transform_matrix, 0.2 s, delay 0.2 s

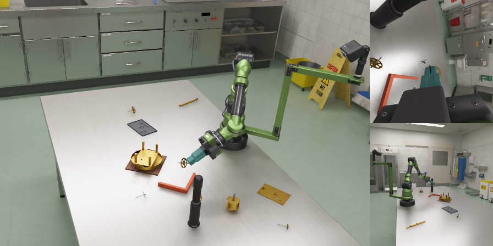R 506 -48 186, 63 -58 -52, 33 -40 85, 1. Camera 1715 333 1079, -82 -28 -50, -36 93 7
matrix: 0.701 0.334 0.630 0.506 0.710 -0.404 -0.577 -0.048 0.062 0.852 -0.520 0.186; gripper: 0.001

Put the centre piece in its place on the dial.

matrix: 0.825 -0.037 0.564 0.481 0.404 -0.658 -0.635 -0.127 0.394 0.752 -0.528 0.188; gripper: 0.000
